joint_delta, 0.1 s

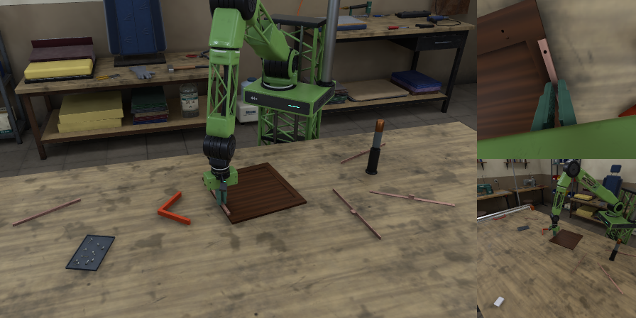R joints -10 54 113 -1 13 136, 784 126 9, 0 0 -100, 81 -59 0, 8. Torso joints 700. Base. Camera 1756 775 874, -74 -44 -50, -51 86 -1

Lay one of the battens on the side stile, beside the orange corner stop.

R501500501521497478515
